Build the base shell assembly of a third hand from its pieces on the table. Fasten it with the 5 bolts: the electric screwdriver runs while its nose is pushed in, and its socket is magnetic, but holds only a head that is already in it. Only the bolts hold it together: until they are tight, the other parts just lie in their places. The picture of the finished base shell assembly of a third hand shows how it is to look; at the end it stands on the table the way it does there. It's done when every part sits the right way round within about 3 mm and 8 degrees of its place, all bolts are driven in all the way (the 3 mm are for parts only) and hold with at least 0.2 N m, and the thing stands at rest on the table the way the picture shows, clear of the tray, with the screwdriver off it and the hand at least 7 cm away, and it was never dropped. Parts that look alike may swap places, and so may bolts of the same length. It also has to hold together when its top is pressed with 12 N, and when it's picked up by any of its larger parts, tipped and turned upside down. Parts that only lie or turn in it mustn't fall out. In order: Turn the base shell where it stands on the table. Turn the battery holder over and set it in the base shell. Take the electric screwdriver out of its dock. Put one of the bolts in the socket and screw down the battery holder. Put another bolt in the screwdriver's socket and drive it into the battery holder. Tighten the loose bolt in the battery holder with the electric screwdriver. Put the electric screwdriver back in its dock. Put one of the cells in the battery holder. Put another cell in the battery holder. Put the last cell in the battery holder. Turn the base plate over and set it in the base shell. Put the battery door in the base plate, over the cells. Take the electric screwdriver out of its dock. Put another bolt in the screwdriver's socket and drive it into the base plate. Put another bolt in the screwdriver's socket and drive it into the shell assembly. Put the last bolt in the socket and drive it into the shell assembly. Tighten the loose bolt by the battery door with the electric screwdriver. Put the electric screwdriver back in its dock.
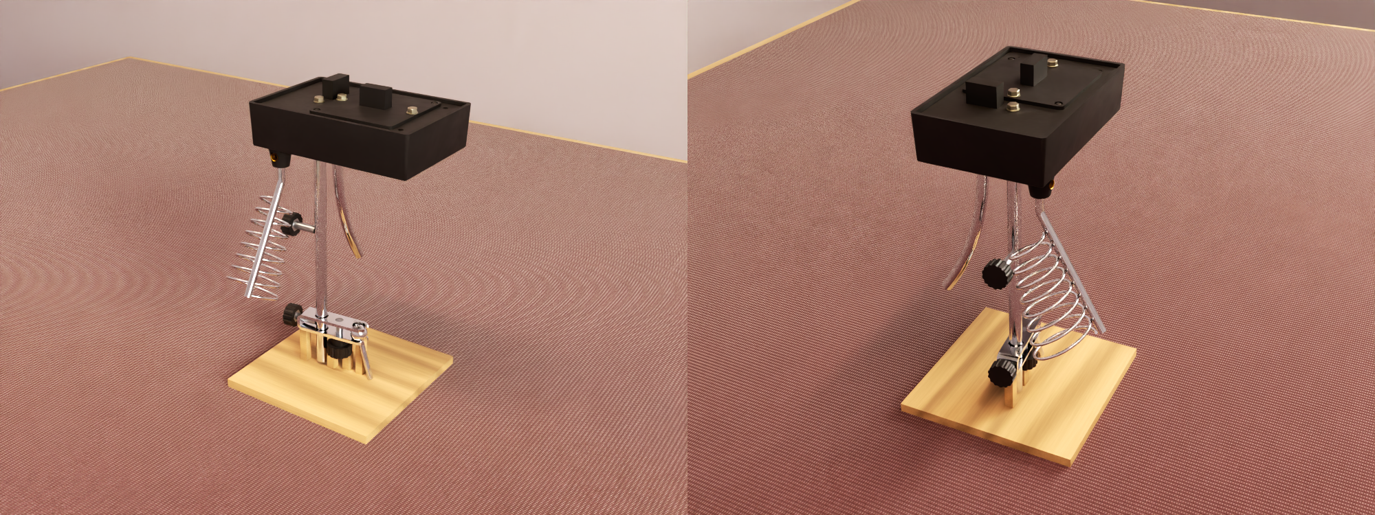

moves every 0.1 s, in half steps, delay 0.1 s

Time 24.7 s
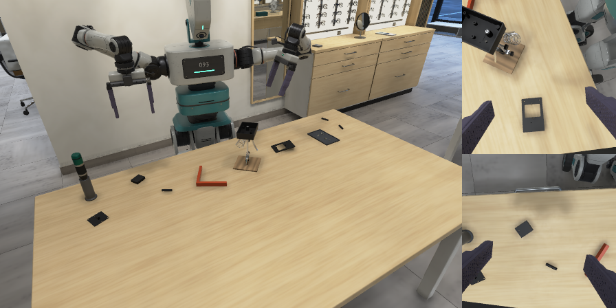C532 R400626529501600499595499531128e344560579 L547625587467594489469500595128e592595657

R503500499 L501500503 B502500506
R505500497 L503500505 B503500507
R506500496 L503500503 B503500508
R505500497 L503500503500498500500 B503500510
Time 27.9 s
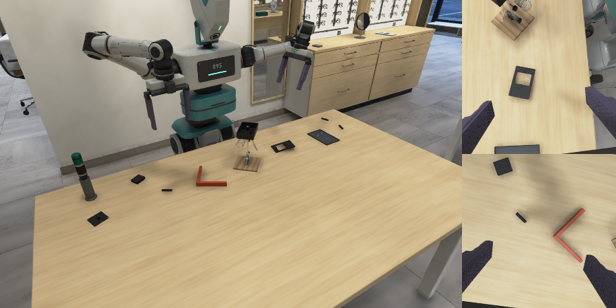C532 R442626505501600499582500557128e374560537 L566625603472594481443500582128e589595683

R495500503 L499500496500502500500
hold
R498500499
hold
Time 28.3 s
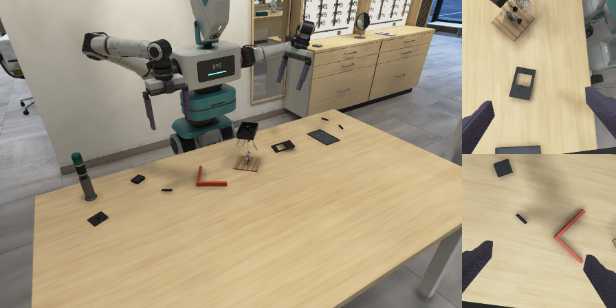C532 R441626506501600499583500556128e373560537 L566625602471594481444500583128e589595682

hold
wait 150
L489500488503496499500
L475500473505492497493
L462498456508486496500
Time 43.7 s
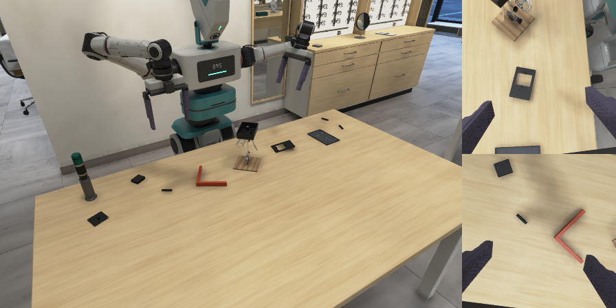C532 R441626506501600499583500556128e373560537 L565625601472594481443499582128e589595681

L450498441510480495489
L441500430512478496500
L438504425512476496497e507458397
L438508427510476495500
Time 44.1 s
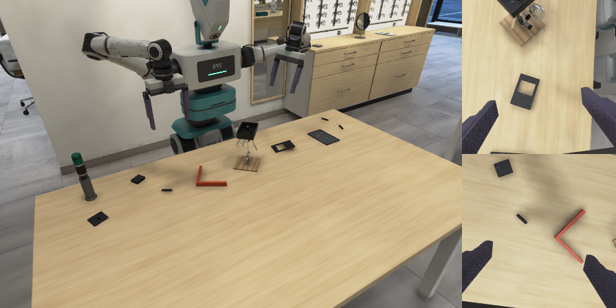C532 R441626506501600499583500556128e373560537 L554625589478596485432496573117e593588664

L436512431509476492497
L436516431509476492500
L440520428508476494497
L442526428508476494500e464470400
